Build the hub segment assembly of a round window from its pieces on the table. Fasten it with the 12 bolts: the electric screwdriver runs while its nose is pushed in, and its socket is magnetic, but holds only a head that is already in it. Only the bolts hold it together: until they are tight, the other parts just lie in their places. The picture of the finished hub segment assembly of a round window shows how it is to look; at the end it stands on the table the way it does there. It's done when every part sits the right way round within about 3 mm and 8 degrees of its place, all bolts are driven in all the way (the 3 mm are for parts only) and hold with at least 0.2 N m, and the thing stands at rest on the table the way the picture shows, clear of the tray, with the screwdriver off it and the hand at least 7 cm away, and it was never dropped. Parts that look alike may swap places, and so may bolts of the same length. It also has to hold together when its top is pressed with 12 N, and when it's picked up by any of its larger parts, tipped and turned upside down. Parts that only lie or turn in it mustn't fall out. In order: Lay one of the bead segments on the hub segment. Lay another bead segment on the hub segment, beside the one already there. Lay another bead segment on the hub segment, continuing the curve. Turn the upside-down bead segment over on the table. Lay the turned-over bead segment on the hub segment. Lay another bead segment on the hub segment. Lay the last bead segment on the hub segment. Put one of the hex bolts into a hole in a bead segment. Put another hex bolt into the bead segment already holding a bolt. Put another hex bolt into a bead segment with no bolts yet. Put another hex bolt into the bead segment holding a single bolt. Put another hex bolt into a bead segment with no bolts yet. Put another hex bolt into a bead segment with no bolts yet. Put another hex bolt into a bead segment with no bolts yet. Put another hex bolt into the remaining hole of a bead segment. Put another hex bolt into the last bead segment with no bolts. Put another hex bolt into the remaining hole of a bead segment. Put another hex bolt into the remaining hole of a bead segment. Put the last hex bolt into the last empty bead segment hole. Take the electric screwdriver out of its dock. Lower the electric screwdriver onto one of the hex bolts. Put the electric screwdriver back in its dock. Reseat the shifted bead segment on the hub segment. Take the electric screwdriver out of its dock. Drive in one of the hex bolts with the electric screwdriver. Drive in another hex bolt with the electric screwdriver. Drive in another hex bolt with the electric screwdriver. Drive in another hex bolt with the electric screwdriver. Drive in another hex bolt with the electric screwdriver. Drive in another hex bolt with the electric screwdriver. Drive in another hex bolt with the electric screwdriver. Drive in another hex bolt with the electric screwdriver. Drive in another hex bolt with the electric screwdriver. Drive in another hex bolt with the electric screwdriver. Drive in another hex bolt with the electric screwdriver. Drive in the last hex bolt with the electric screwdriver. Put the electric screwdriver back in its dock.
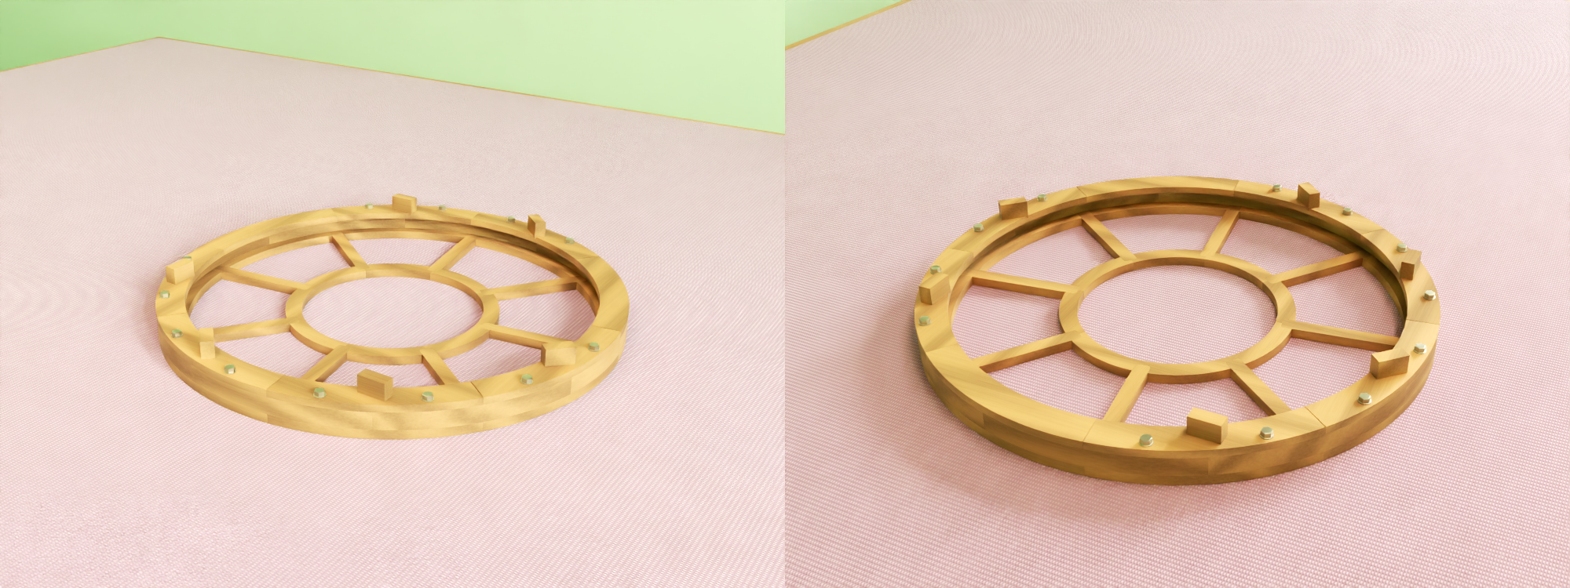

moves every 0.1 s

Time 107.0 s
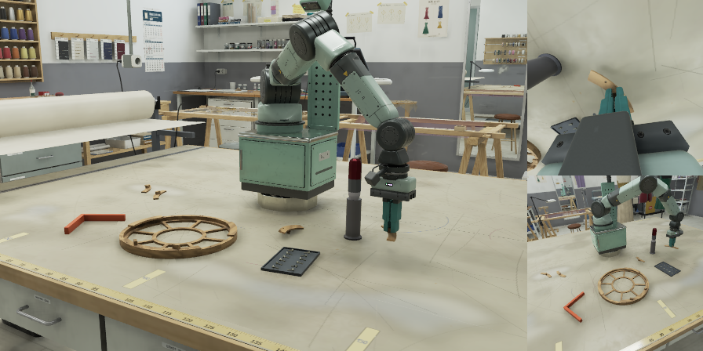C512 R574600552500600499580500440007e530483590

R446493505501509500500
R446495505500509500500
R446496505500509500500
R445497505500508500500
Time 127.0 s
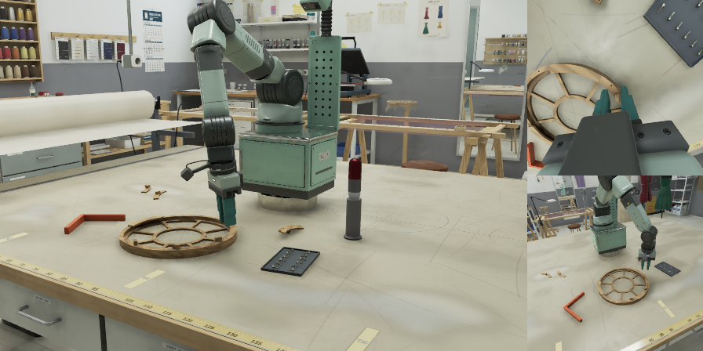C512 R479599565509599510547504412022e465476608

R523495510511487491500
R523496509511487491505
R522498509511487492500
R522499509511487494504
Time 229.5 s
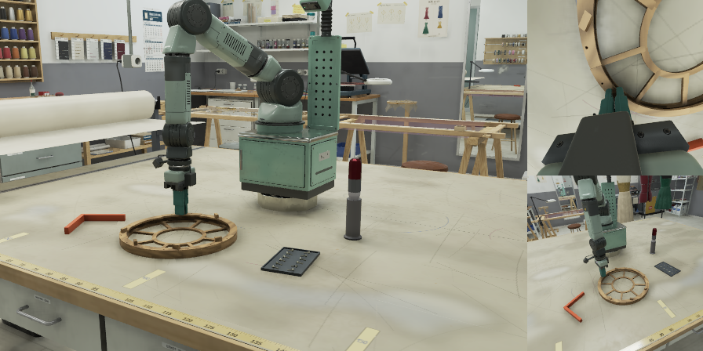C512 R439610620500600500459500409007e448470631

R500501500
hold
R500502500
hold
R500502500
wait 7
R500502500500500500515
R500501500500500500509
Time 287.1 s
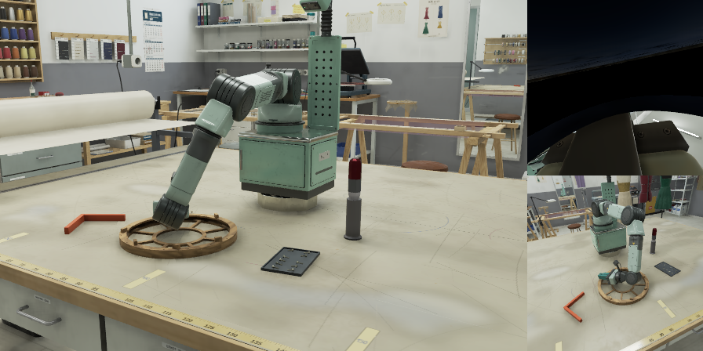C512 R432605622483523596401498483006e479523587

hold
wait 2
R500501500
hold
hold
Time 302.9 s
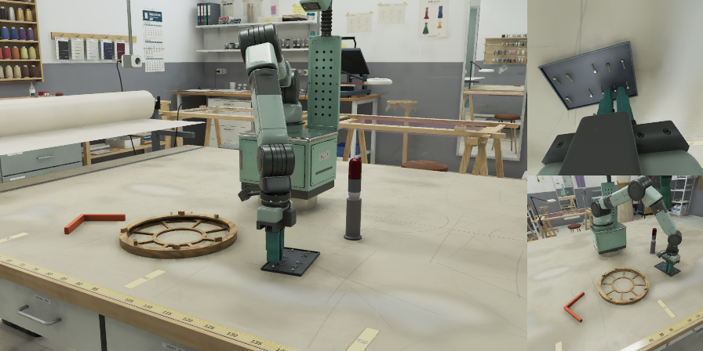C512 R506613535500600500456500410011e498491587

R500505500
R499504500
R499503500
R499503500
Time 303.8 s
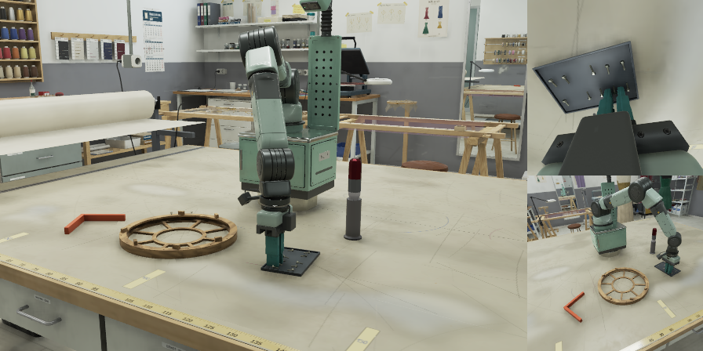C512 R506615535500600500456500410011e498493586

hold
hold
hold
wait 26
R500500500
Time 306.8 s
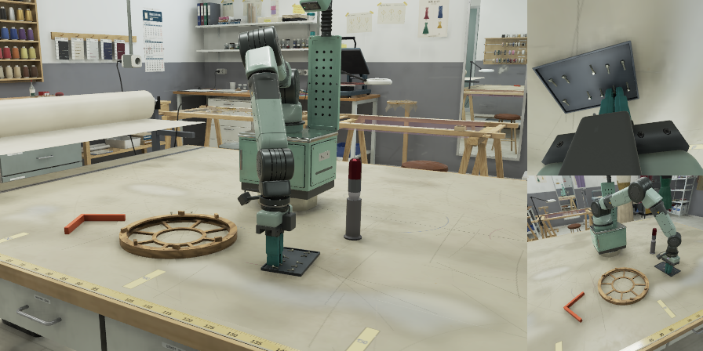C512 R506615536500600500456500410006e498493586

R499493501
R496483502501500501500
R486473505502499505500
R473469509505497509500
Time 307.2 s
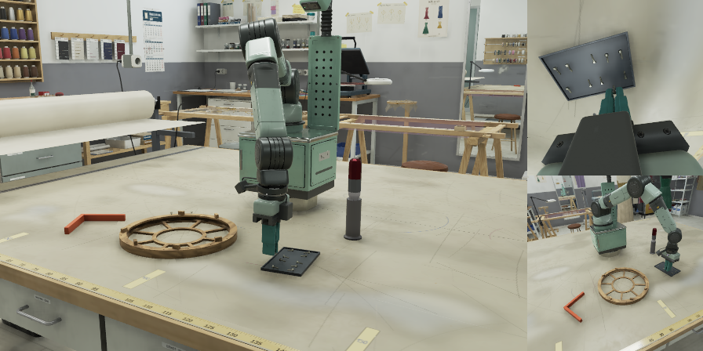C512 R502607537495600502457500410006e498488588

R462472513506496513500
R454477517507496516500
R450483518508496518500
R448487518508496518500
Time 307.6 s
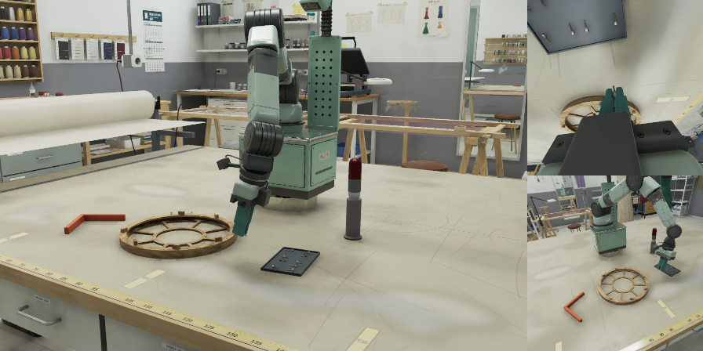C512 R483598544473596511462500407006e501481591

R449491518507496518500
R449493518507495518500
R450495519507495519500
R450496520506496519500
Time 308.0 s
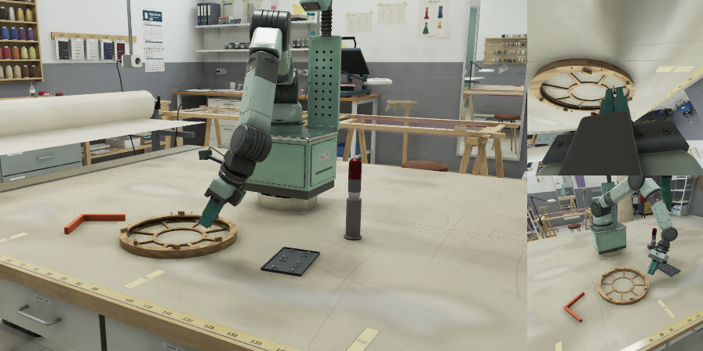C512 R462595552449584518468500405006e504481590

R451497520506496519500e518512493
R452497520506495519500
R453498519505495519500
R451500518505496519500
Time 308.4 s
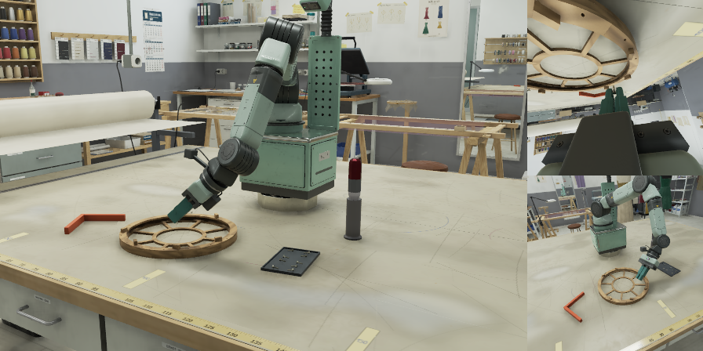C512 R441594560427566520474500403006e511487587

R450502518505495519500
R451503518504495519500
R451505519504495519500
R452508519504495519500
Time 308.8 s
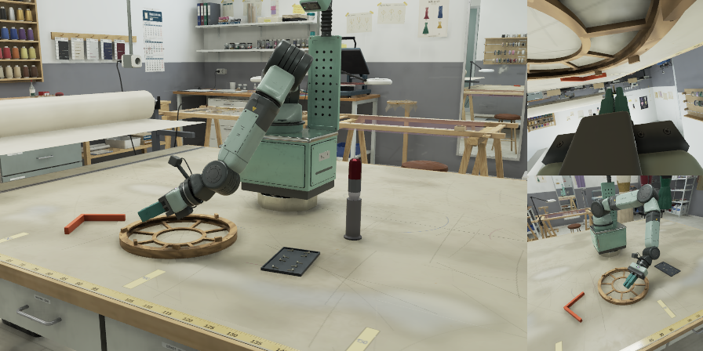C512 R421595568411543518480501402006e515503583

R456512517503496517500
R461517515502496515500
R473518511502497511500
R486518507501498506500
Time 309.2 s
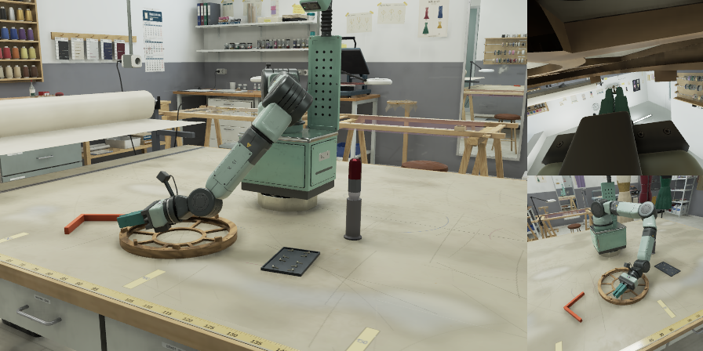C512 R407601573404524515485501401006e515525581

R495513502
R498507501500500501500
hold
hold
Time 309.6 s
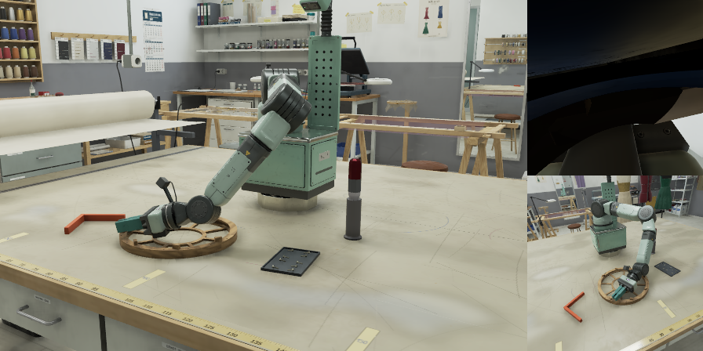C512 R406604574404523515485501401006e514529581

hold
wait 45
R501502500
R501503500
hold
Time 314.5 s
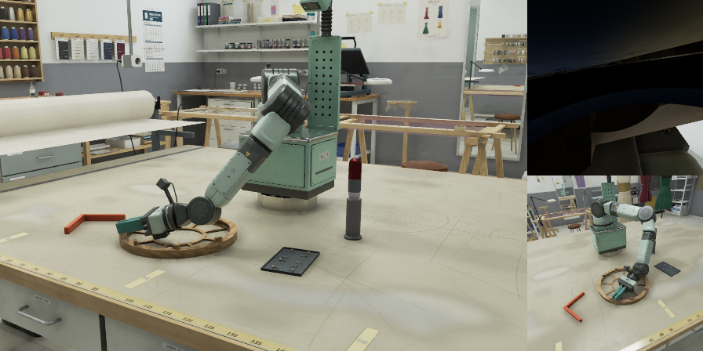C512 R406605574404523515485501401006e514530581

R500502500
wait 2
R500500500
hold
R500501500
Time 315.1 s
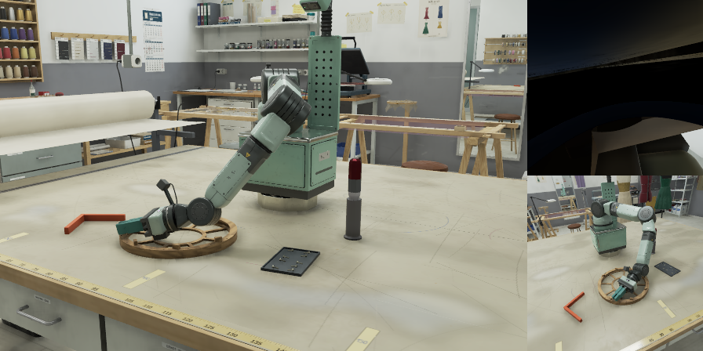C512 R406605574404523515485501401006e514530581

hold
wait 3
R500501500
hold
hold
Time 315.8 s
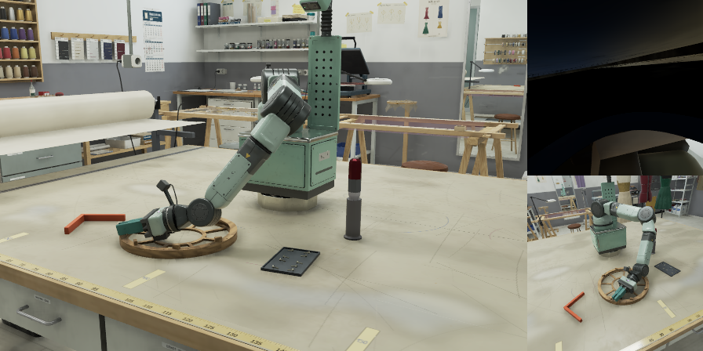C512 R406606574404523515485501401006e514531581

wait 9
R500501500
hold
hold
hold
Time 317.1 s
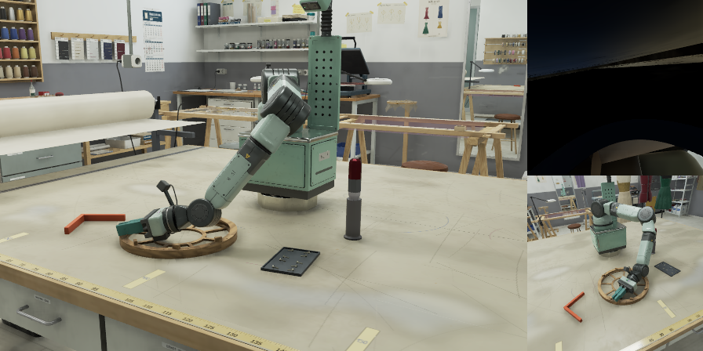C512 R406606574404523515485501401006e514531581

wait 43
R499501500
R500502500500500500514
R500501500500500500505
hold
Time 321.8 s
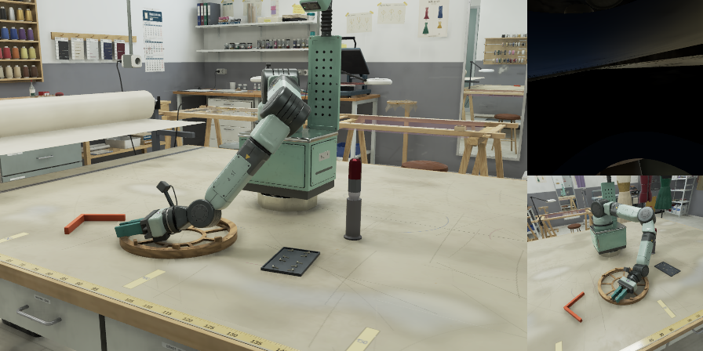C512 R406606574404523515485501401015e513531581

hold
hold
hold
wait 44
R501496500
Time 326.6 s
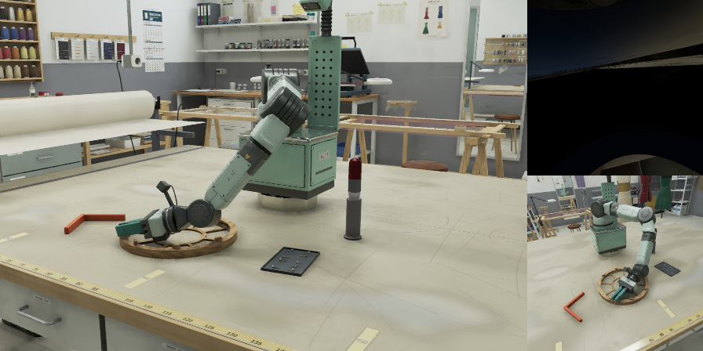C512 R406606574404523515485501401011e513531581

R504487499500500499500
R512479496499501495500
R527477492498502490500
R540481488497503485505
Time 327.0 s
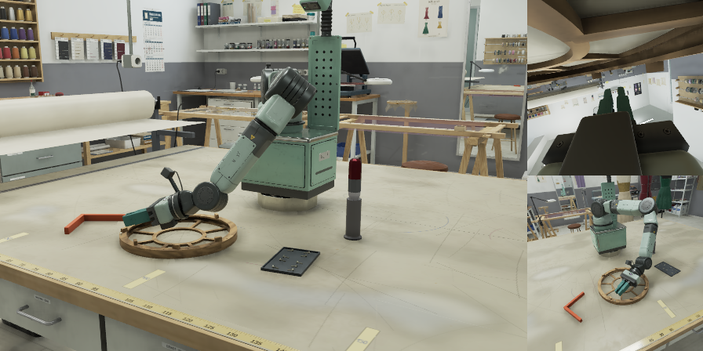C512 R414598571407532516484500401011e516520581

R547487485497504482500
R549490483497505481500
R550494483496505481500
R550496484496504481500
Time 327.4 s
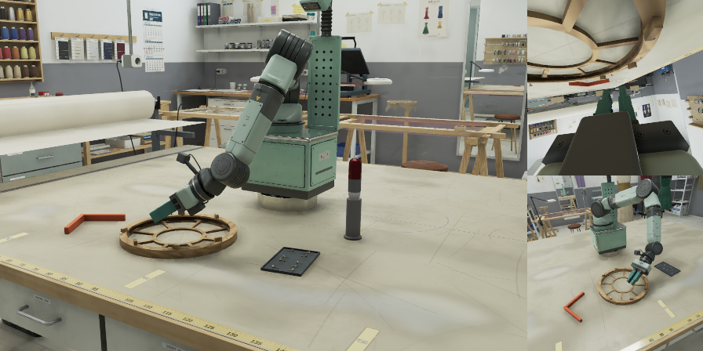C512 R434595565420556518478500402016e516496584

R550498484496504481500
R549499485495504481500
R551501484495505481500
R551503483495505481500
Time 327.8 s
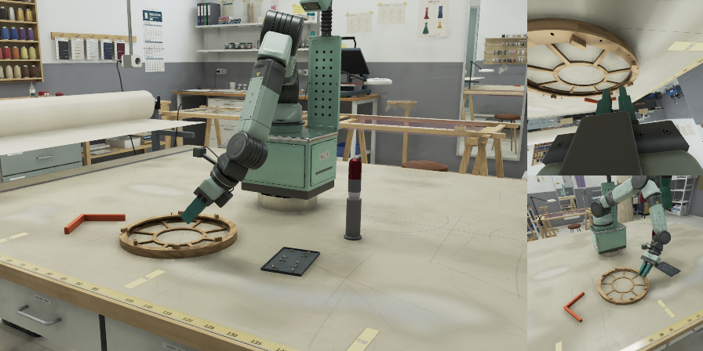C512 R455594558438576518472500404016e511483589

R551503483495504481500
R552503483494504481500
R550504485494504481500
R551506484494504481500
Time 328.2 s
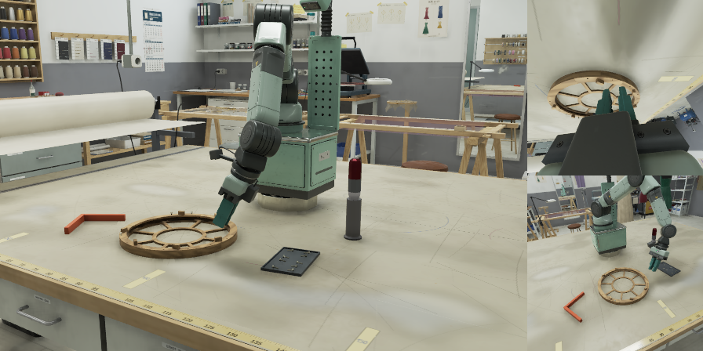C512 R476596551462591513467500406016e506477592

R552508483493504481500
R550510483493504482500
R550513483493505482500
R548519485494504483500
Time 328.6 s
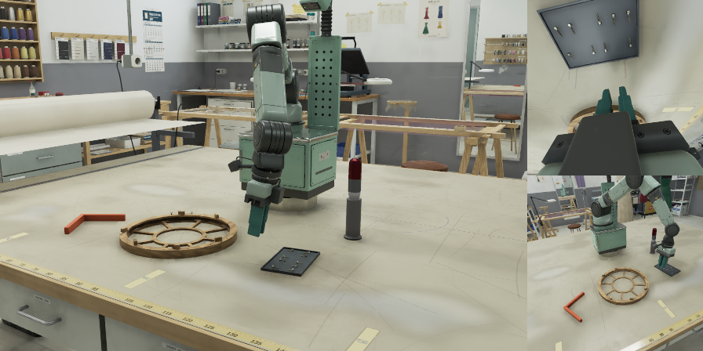C512 R497600544486599505461500408016e502478592

R540524488494503485500
R531525491495502489500
R517522495497502494500
R508516498499501497500
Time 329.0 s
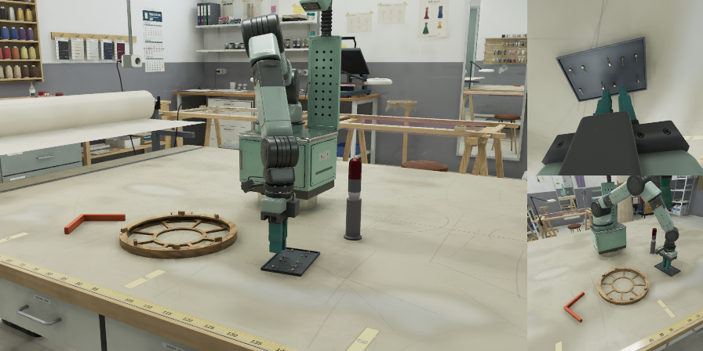C512 R508609541499600500459500409016e500485589

hold
hold
hold
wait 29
R500500500500500500495
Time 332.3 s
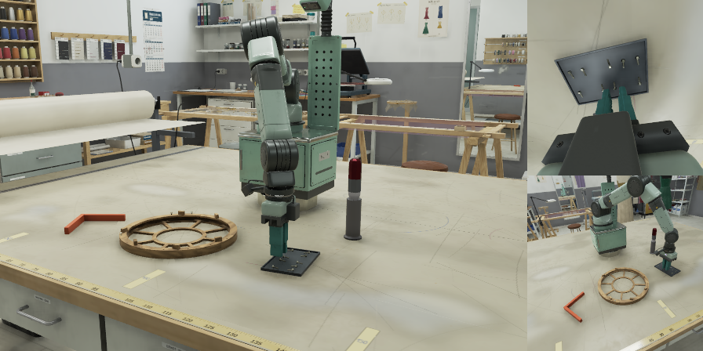C512 R508610541500600500459500409016e499486589

R500502500
R500504500500501500500
R500506501
R499505500500501500500
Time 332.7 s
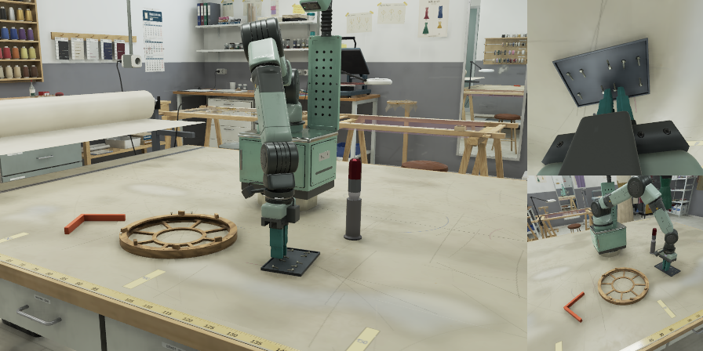C512 R508612541500600500458500409011e499487588

R499505500
R499504500
R500504501
R500504500
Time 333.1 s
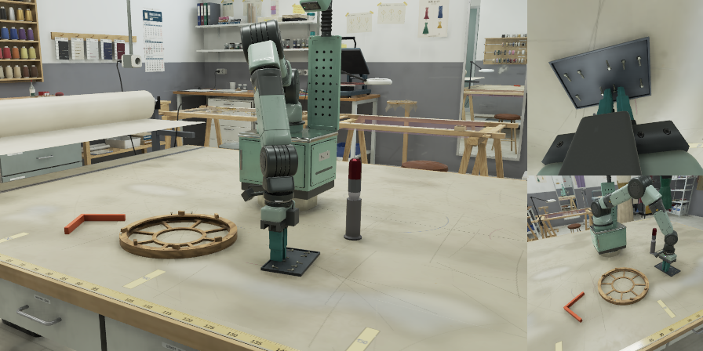C512 R508614541500600500458500409011e499489588

R500504500
hold
R500501500
R500501499500500500489
hold
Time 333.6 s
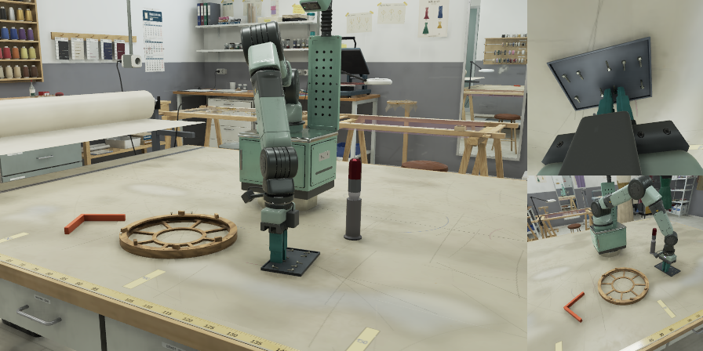C512 R508615541500600500458500409011e499490587

hold
hold
hold
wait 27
R500498501
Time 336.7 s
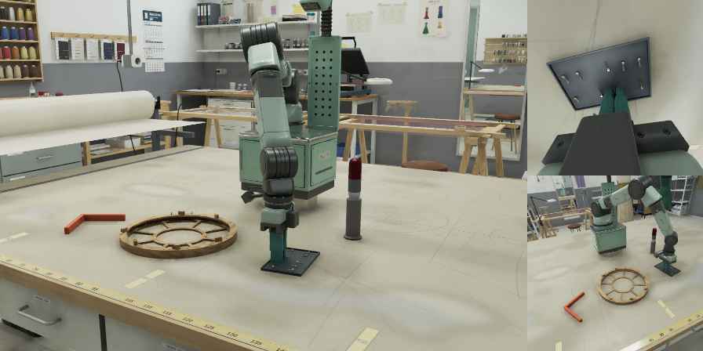C512 R508615541500600500458500409006e499490587

R498488502501500501500
R492477503502499504500
R481471507504498509500
R472470510506497514500
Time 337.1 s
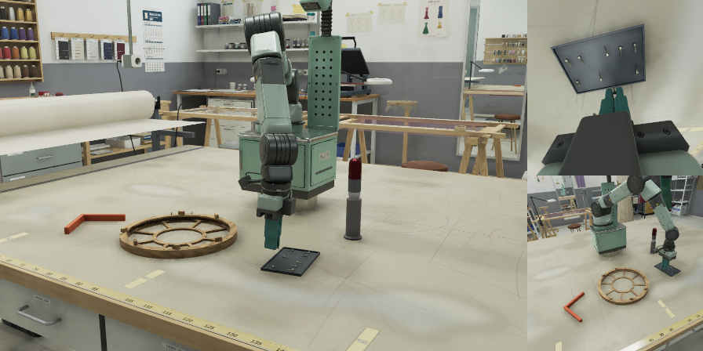C512 R503605543491600504459500409006e501483590

R468476513507497516500
R467482515507497518500
R466487516507496518500
R465488516507496518500
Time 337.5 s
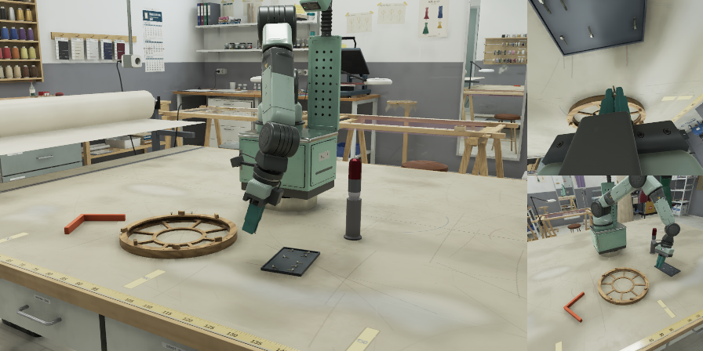C512 R489598549467594512464500407006e508478591

R464490517507496518500
R463492518507496518500
R461494519506495518500
R460495520506495518500
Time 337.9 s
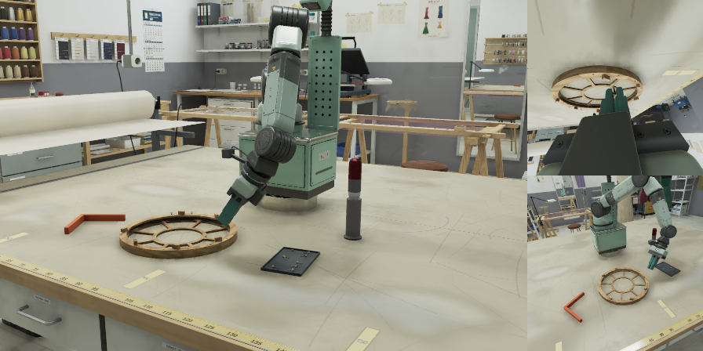C512 R473595557444581518470500405006e515479591

R460495518505495518500
R459496518505495518500
R457497520504495518500e522521493
R455498520504495518500
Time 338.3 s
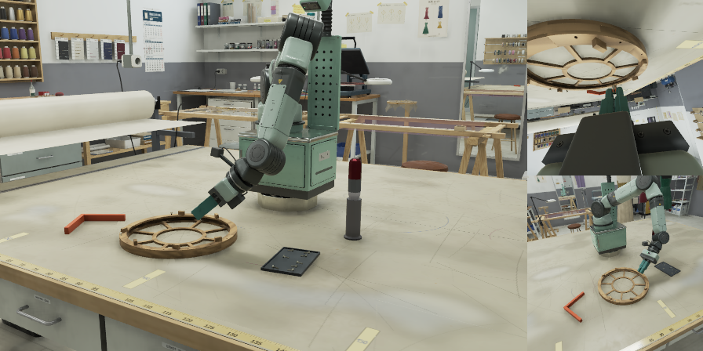C512 R455593565424562518477500403006e523485589

R454498521504495518500
R452499522503494517500
R452500523502494516500
R454502522502494514500
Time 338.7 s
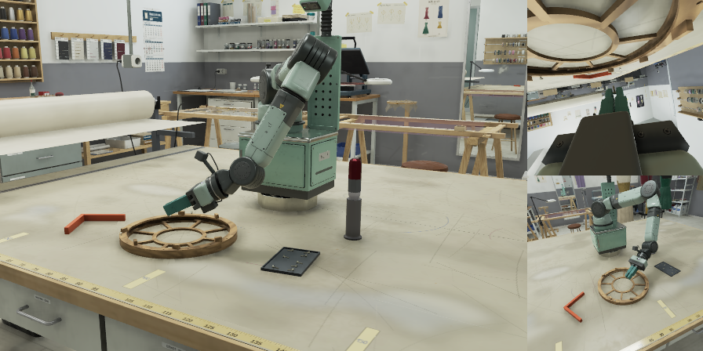C512 R435593574410542514485500401006e530499585

R454504521502495513500
R454506521501495511500
R455508522500494509500
R458511521500494507500
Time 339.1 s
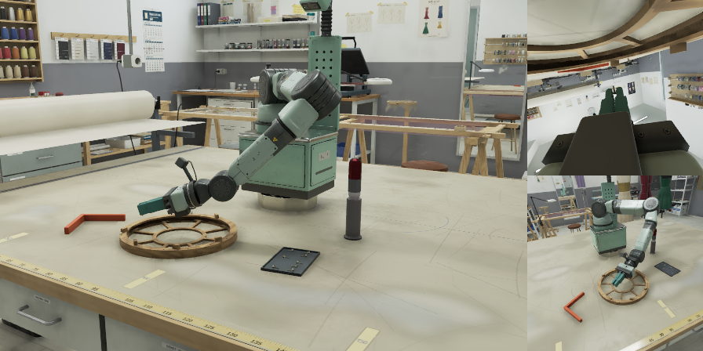C512 R416595583404527507493500400006e533521583

R462516518500495505500
R470519514500497503500
R481519510500498502500
R492516504
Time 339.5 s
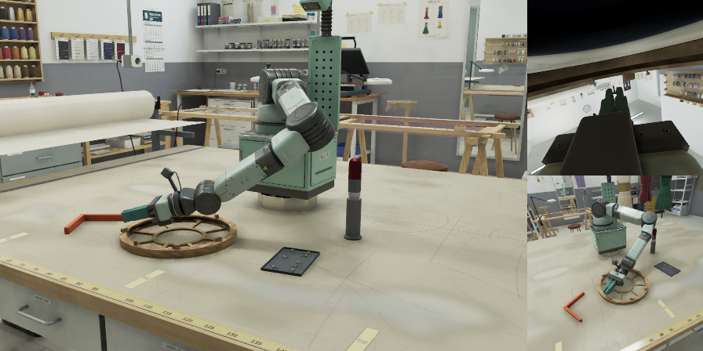C512 R405602588403523503497500400006e530541585

hold
R499503501
hold
hold
hold
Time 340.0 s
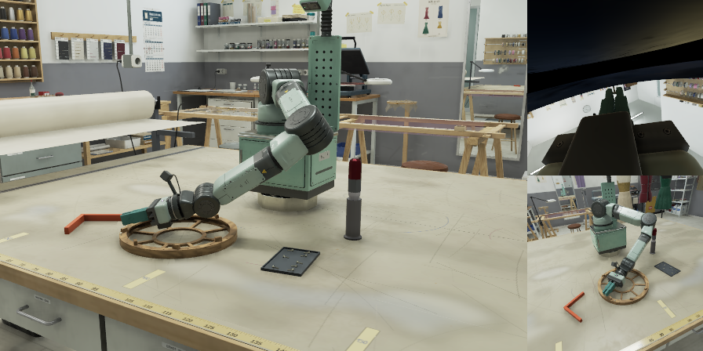C512 R405604588403523503497500400006e529543585

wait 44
R500501500
R500502500
R500503500
R499503500
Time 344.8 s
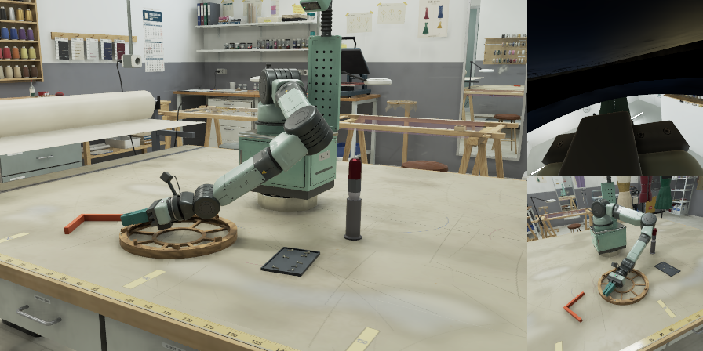C512 R405605588403523503497499400006e529544585

hold
R500502500
hold
R500501500
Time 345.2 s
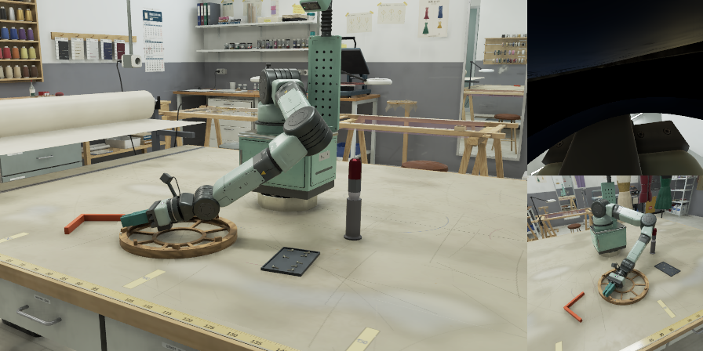C512 R405605588403523503497500400006e528544585

hold
hold
R500501500
hold
R500501500
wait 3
